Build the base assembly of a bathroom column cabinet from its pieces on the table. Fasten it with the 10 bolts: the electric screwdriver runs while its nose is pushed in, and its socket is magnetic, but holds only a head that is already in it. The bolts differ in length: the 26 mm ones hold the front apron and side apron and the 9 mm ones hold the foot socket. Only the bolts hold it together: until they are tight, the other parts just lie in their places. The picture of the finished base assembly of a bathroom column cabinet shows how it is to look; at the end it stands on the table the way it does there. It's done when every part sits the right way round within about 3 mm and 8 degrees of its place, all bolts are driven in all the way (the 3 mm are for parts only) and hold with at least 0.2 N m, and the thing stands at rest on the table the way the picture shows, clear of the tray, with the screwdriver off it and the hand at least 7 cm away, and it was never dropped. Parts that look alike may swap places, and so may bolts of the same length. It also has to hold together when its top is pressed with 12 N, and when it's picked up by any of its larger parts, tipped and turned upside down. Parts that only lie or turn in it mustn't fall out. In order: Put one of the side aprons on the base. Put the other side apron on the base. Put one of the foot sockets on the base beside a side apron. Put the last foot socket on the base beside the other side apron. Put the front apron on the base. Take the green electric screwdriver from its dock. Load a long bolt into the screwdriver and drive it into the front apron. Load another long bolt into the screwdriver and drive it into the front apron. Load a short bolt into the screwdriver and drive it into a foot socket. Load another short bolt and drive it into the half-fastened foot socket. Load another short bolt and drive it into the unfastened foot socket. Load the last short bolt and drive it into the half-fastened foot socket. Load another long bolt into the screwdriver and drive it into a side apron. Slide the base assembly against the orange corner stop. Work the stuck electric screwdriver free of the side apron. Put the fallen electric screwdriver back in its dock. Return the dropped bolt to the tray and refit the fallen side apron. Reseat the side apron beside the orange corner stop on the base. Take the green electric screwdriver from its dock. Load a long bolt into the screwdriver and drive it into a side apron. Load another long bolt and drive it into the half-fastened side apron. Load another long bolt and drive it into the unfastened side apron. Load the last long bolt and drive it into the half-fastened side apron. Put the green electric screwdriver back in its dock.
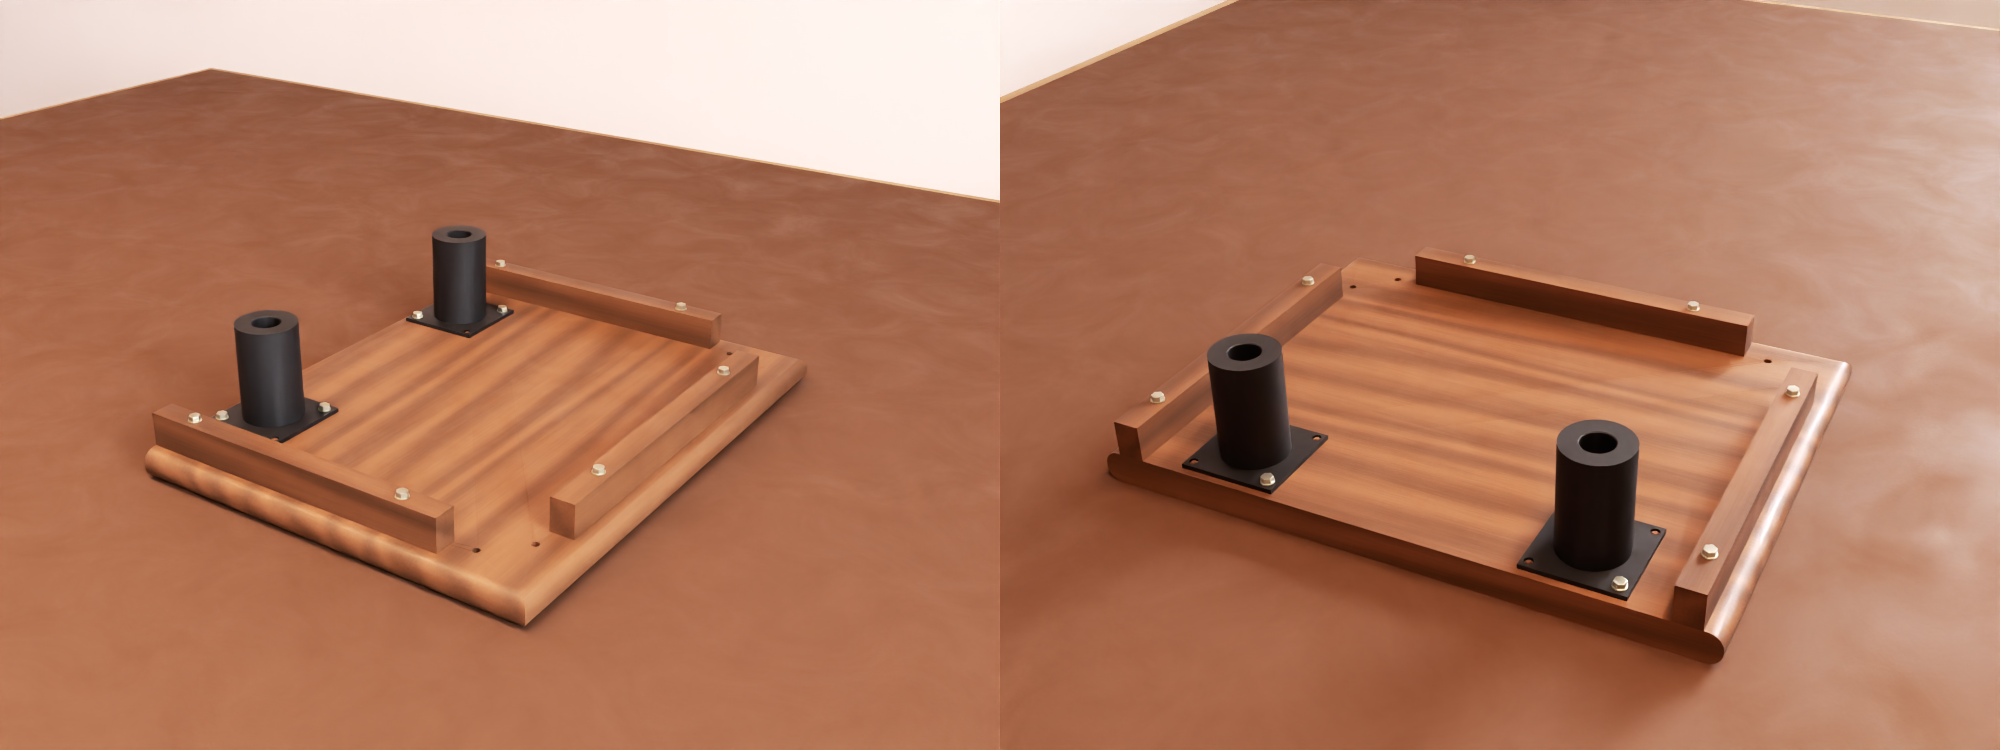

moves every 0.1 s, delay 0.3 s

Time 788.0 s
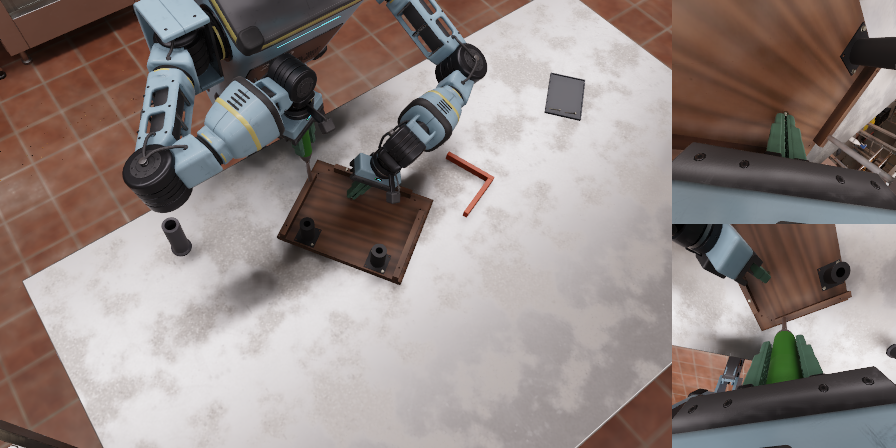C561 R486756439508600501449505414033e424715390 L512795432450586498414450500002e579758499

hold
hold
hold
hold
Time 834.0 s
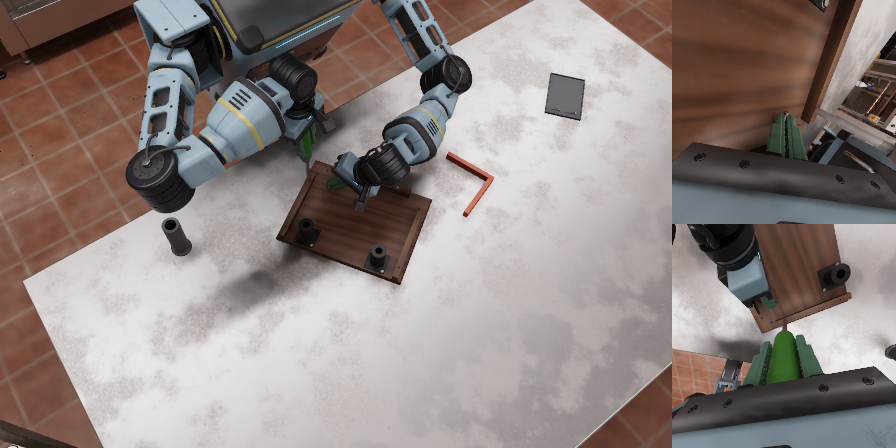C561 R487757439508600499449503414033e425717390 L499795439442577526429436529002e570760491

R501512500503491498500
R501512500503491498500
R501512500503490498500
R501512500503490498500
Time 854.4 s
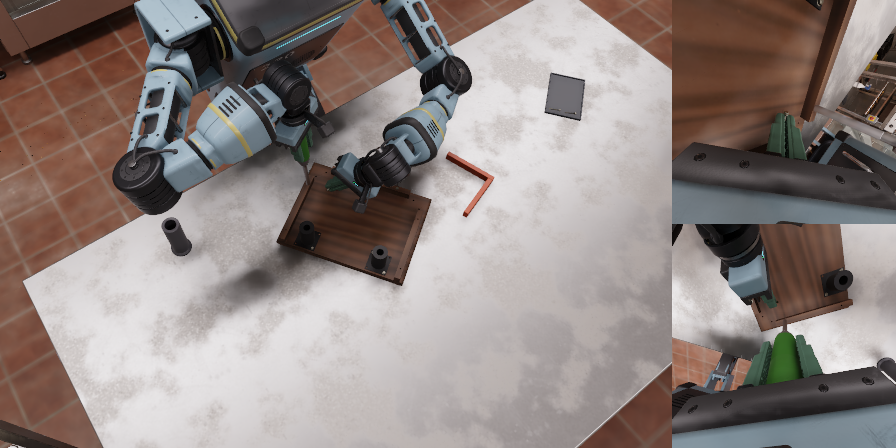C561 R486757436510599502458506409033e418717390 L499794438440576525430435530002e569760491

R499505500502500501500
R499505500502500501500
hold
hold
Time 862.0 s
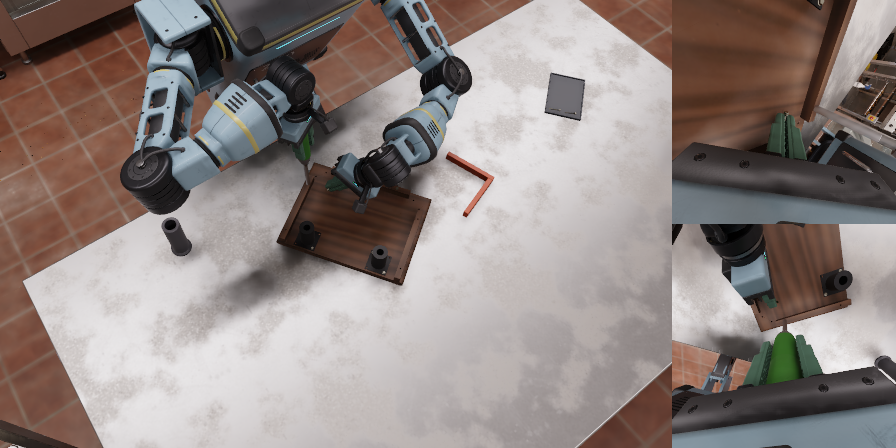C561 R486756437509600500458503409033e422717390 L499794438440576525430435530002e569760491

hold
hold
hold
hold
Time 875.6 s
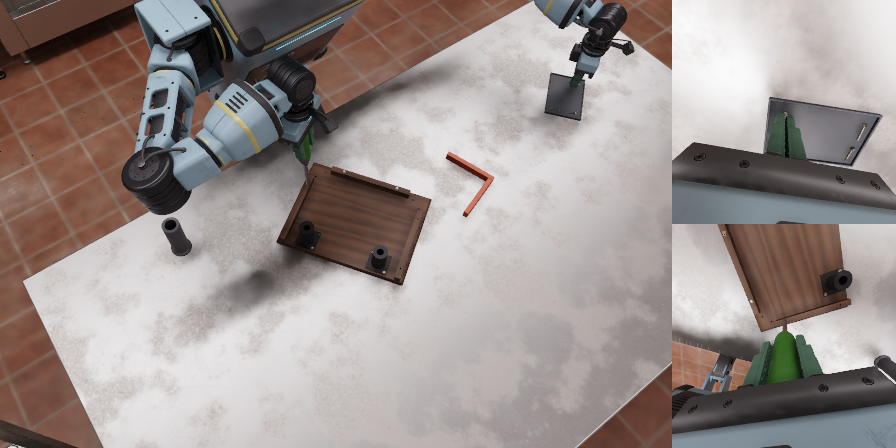C561 R486756437508600500458503409033e422716390 L669799526500600501465501406002e604735567

L500500500500500500515
hold
hold
hold
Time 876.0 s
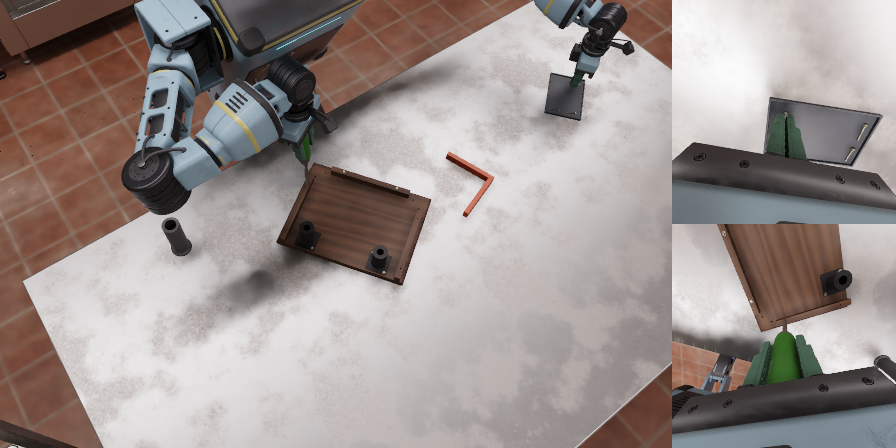C561 R486756437508600499458503409033e423716390 L669799526500600501465501406003e604735567

L500500500500500500503
L500498500
L501495500500500500507
L500491501
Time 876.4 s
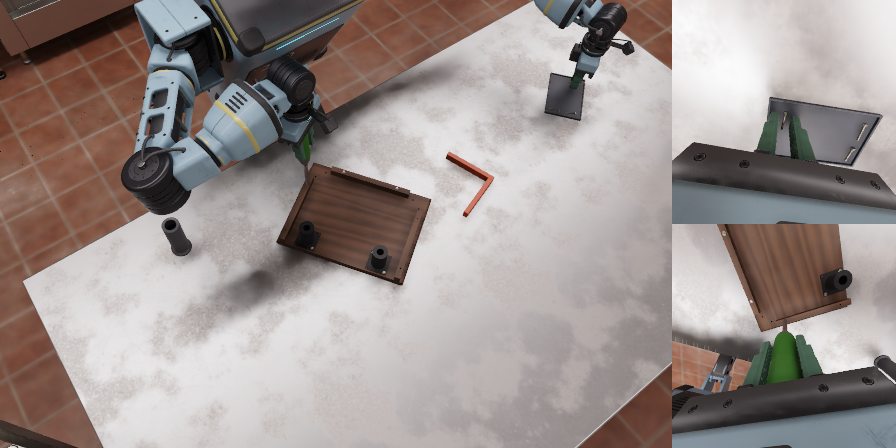C561 R486756437508600499458503409033e422716390 L669799526499600501465501406020e604735567

L500488502
L499490500
L499494499
L499497499
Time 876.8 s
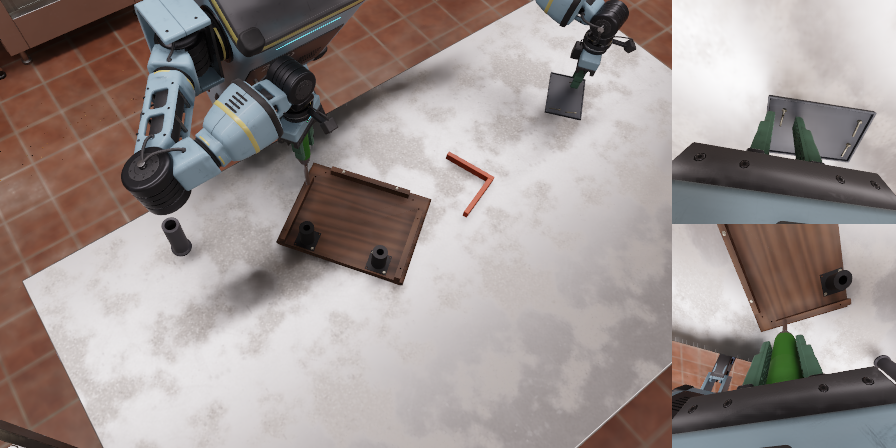C561 R486756437508600499458503409033e422716390 L668796526500600501466501406027e604734568

hold
hold
hold
hold
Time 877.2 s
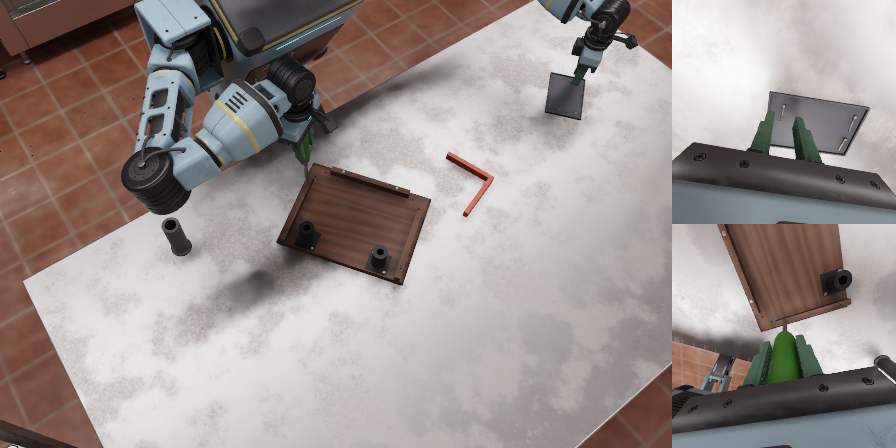C561 R486756437508600499458503409033e422716390 L668794526500600501465501406027e604733568

hold
hold
hold
hold
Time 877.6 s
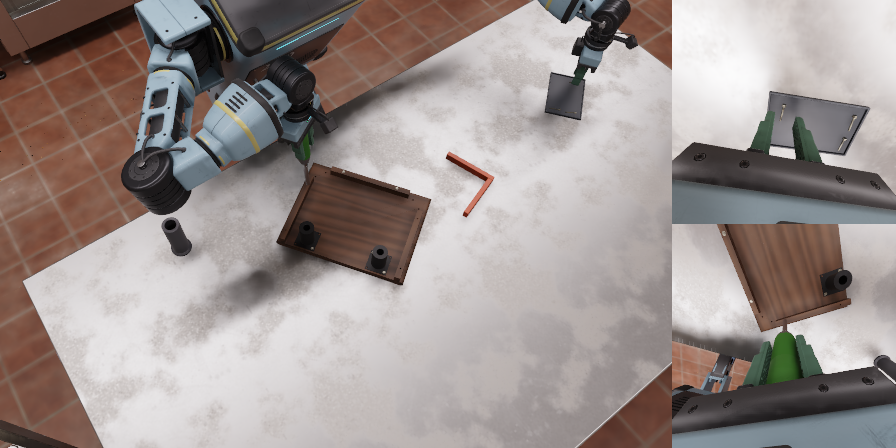C561 R486756437508600499458503409033e422716390 L668794526499600501465501406027e604733568

hold
hold
hold
hold
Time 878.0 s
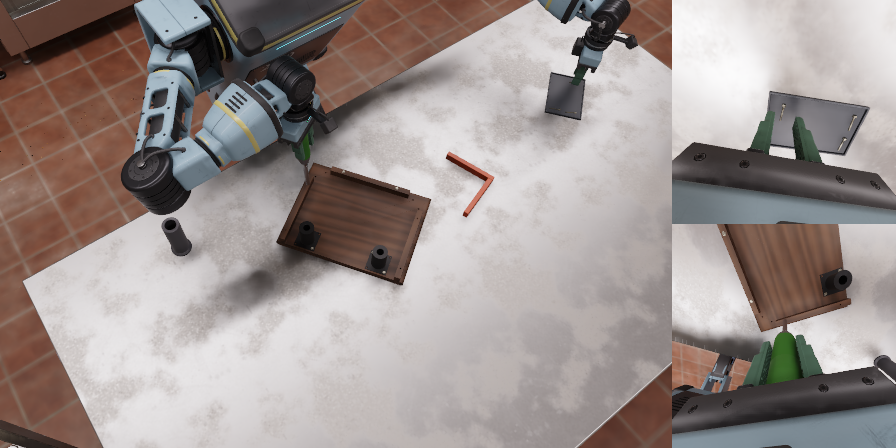C561 R486756437508600499458503409033e422716390 L668794526499600501465501406027e604733568

hold
hold
hold
hold
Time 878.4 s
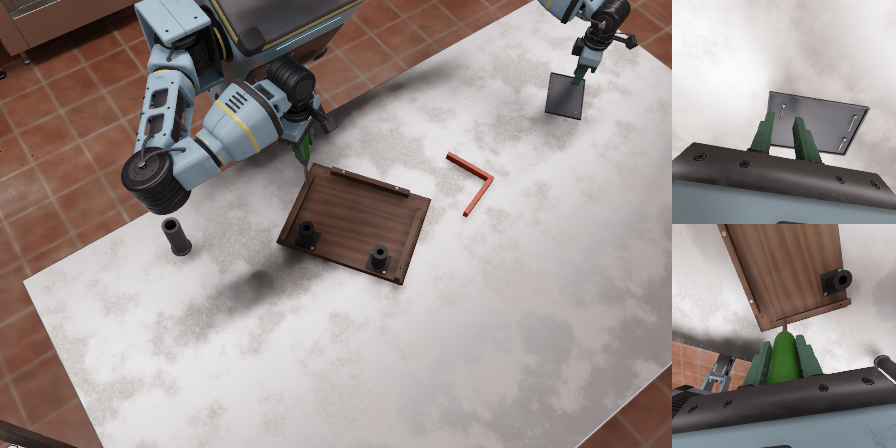C561 R486756437508600499458503409033e422716390 L668794526499600501465501406027e604733568

hold
hold
hold
hold
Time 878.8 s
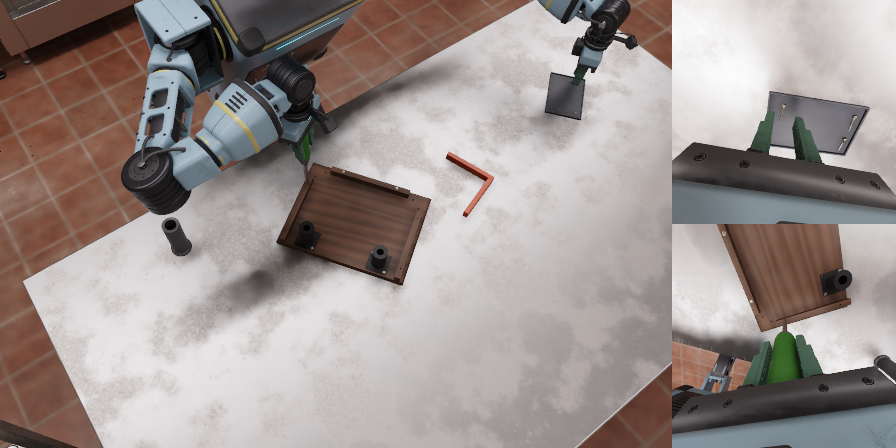C561 R486756437508600499458503409033e422716390 L668794526499600501465501406027e604733568

hold
hold
hold
hold
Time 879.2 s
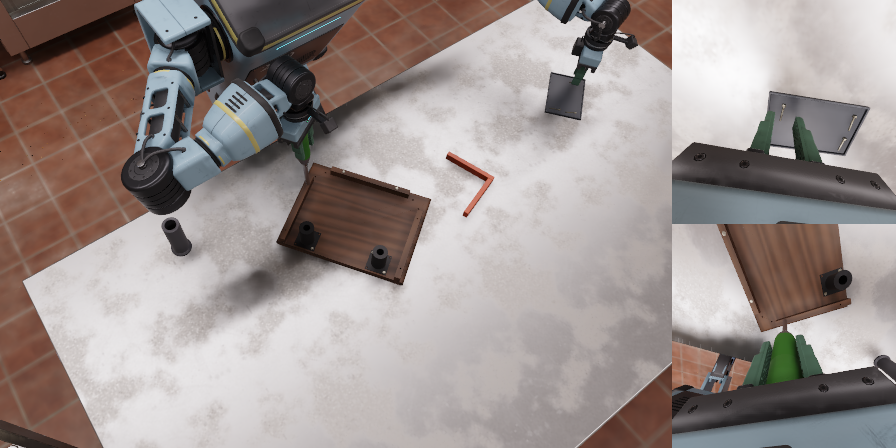C561 R486756437508600499458503409033e422716390 L668794526499600501465501406027e604733568

hold
hold
hold
hold
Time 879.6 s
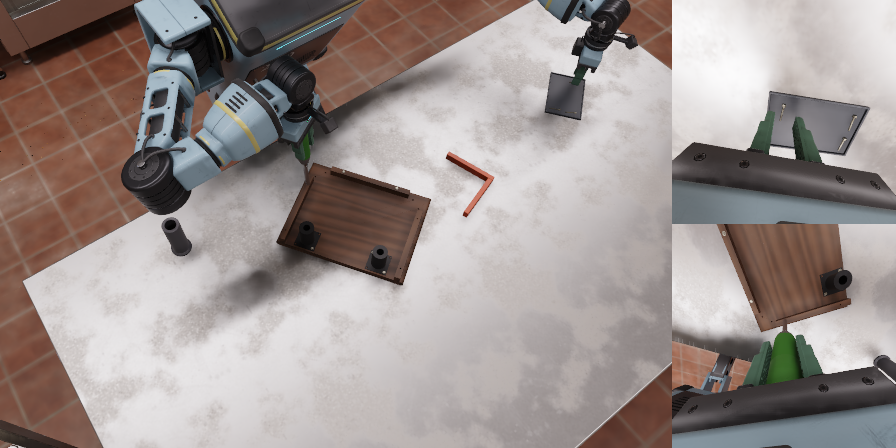C561 R486756437508600499458503409033e422716390 L668794526499600501465501406027e604733568

hold
hold
hold
hold
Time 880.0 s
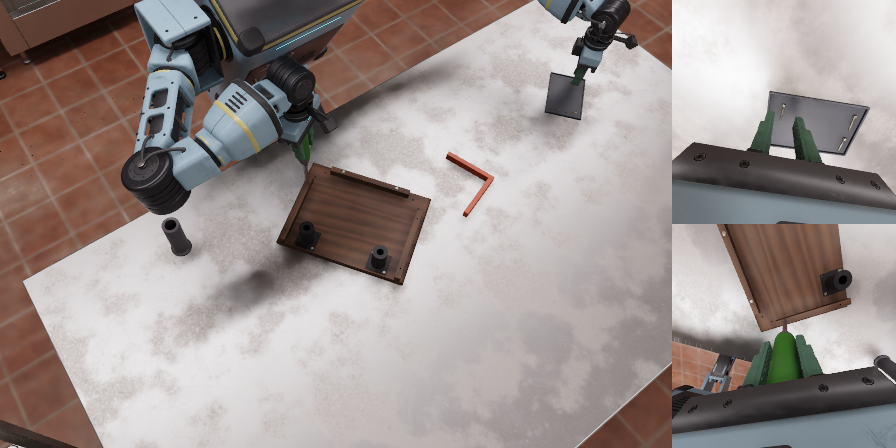C561 R486756437508600499458503409033e422716390 L668794526499600501465501406027e604733568

hold
hold
hold
L500499500
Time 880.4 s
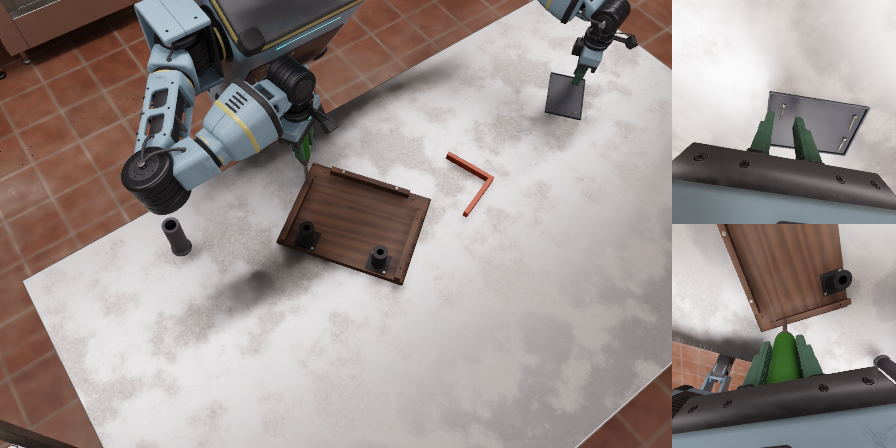C561 R486756437508600499458503409033e422716390 L668794526499600501465501406027e604733568

L500495500
L500490500
L498480498499501500500
L495472495498504501503
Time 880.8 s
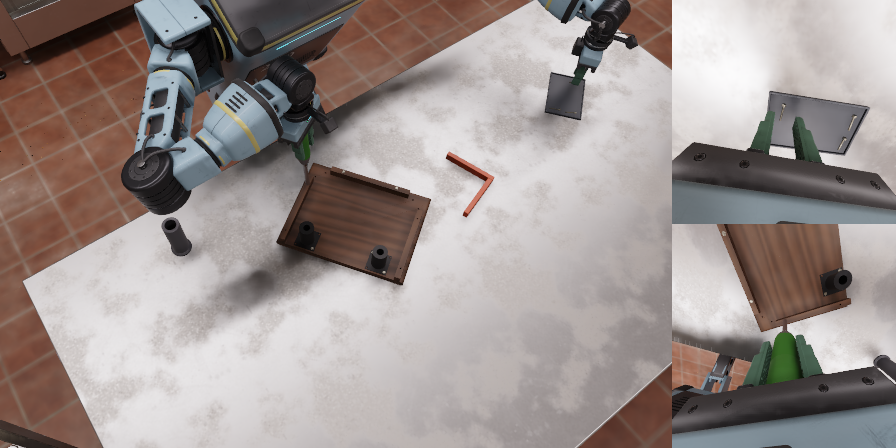C561 R486756437508600499458503409033e422716390 L668793526499600501465501406027e604733568

L483472484496511504500
L470478472494518507500
L464485464493522508500
L462491461492523508506
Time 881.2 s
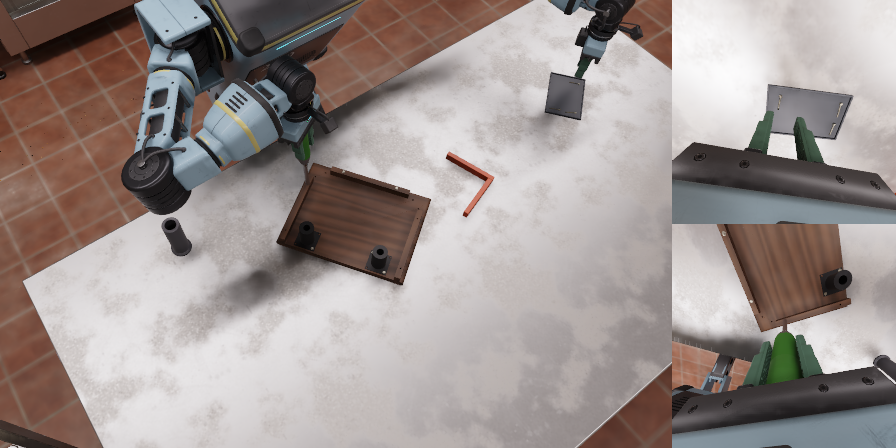C561 R486756437508600499458503409033e422716390 L664783522497600497458496409030e604730570

L462492461492523508500
L462491462492524509500
L461491462492524509500
L461491463491523508500
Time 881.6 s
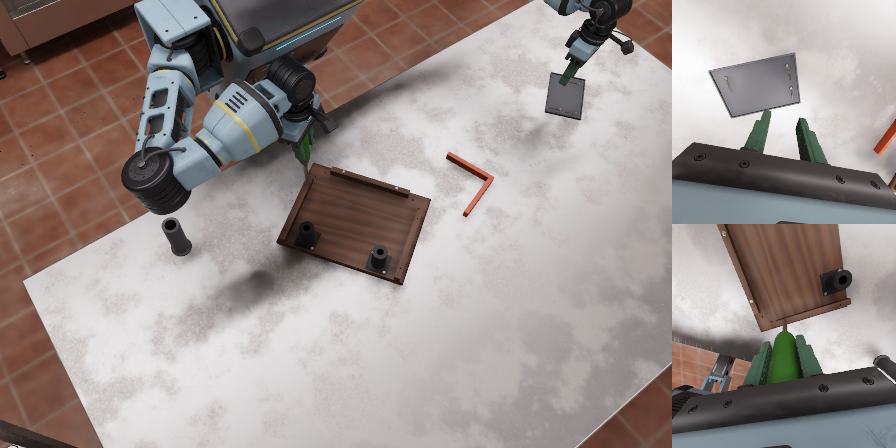C561 R486756437508600499458503409033e422716390 L648777506483598489431481430036e604730568

L459490465491523508500
L457490466491523508500
L456492468490522508500e501505484
L456494470489521508500
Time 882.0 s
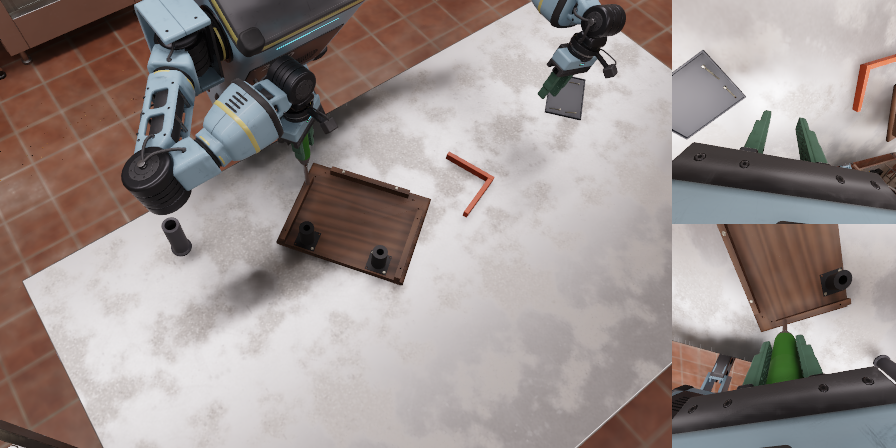C561 R486756437508600499458503409033e422716390 L631773490467593486415464462036e605733561

L455495469489521508500
L453496468490522508500
L453495471489522508500
L454495474489521509500
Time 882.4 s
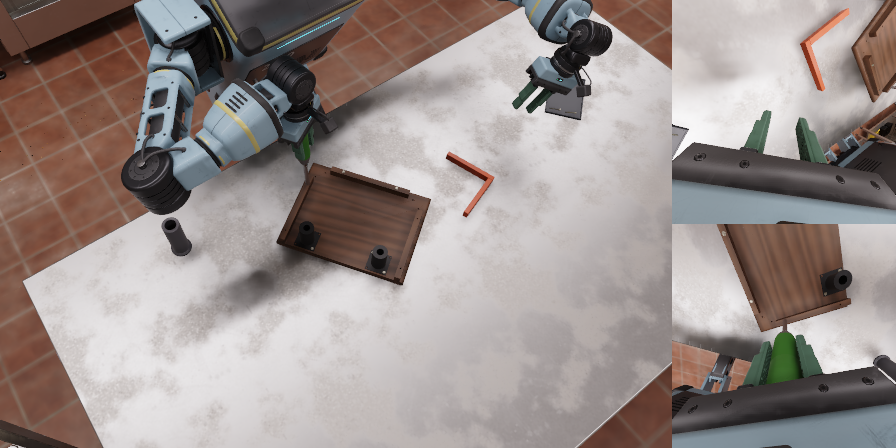C561 R486756437508600499458503409033e422716390 L611770476452586485413451499036e606737553

L455495476489520509500
L454496476489520508500
L452497477488520509500
L451497477488520510500
